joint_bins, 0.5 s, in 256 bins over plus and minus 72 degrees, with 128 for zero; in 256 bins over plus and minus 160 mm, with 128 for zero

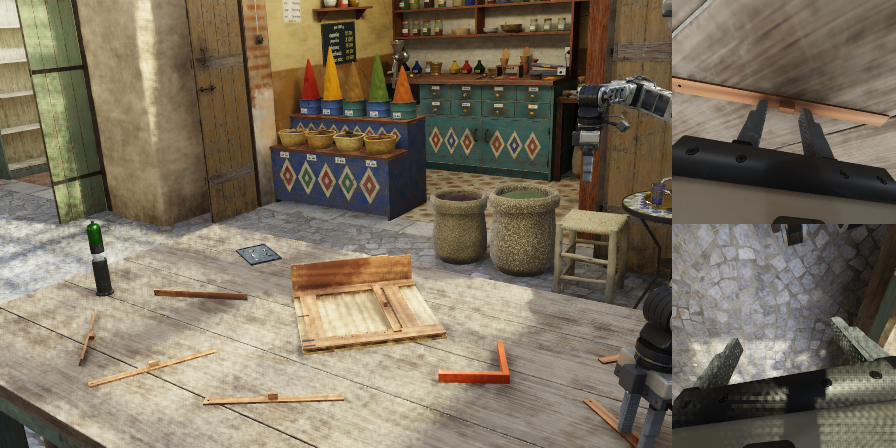R joints 106 59 -92 129 -76 94 -110, 327 -203 222, 0 1 -100, 0 100 1, 110. L joints 61 104 -101 73 112 -44 -4, 215 704 22, 17 12 -98, -56 83 1, 40. Torso joints 366. Base. Camera 287 1681 677, 37 -88 -30, -93 -38 -6

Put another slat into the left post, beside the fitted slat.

128 128 128 128 128 128 128 255 128 128 128 129 128 128 129 92 128 128 128 128
